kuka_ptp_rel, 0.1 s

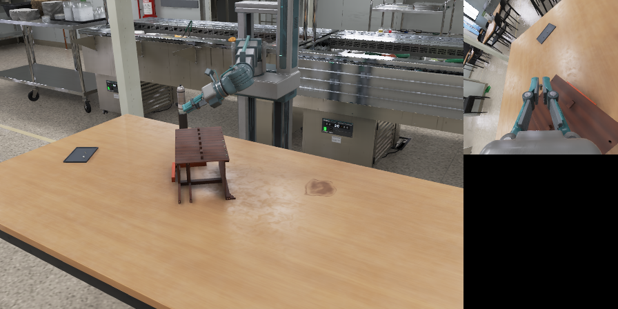R joints -29 95 215 215 -61 -98 -49, 903 250 246, 34 -80 -49, -81 1 -59, 7. Torso joints 555. Base. Camera 2161 1266 763, -76 -50 -40, -54 84 -3

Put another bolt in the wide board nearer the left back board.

PTP_REL {A1 -1.73, A2 -1.05, A3 0.5, A4 0.5, A5 -3.16, A6 0.86, A7 -5.31}
GRIP(6.3)
